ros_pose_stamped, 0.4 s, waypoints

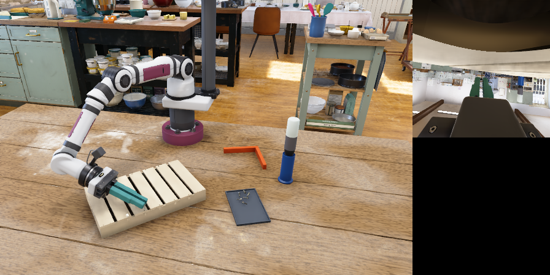R 505 39 826, 8 93 -35, -100 8 -2, 6. Camera 1113 360 1376, -86 -20 -47, -23 97 0
pose: {position: {x: 0.5054, y: 0.0392, z: 0.8259}, orientation: {x: -0.561, y: 0.599, z: 0.384, w: 0.423}}
gripper: {position: 0.0062}

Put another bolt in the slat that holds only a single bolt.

pose: {position: {x: 0.5064, y: 0.0386, z: 0.8200}, orientation: {x: -0.561, y: 0.599, z: 0.384, w: 0.423}}
gripper: {position: 0.0000}
